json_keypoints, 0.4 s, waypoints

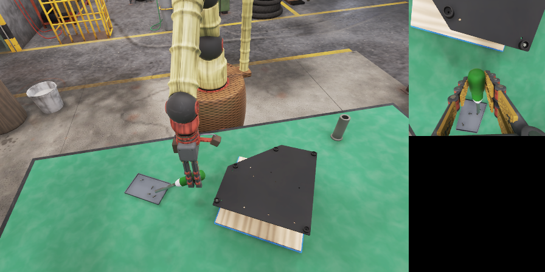R 581 -173 119, 7 2 -100, 96 -27 6, 35. Base. Camera 1067 -198 776, -71 10 -70, 20 98 -6
{"arm": {"points": [573.5, -175.9, 238.6, 554.8, -166.0, 117.3, 607.9, -180.9, 120.5]}, "base": [0.0, 0.0, 0.000]}

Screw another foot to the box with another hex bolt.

{"arm": {"points": [572.3, -178.0, 230.9, 558.2, -170.5, 109.8, 602.2, -183.0, 112.6]}, "base": [0.2, -0.5, 0.000]}
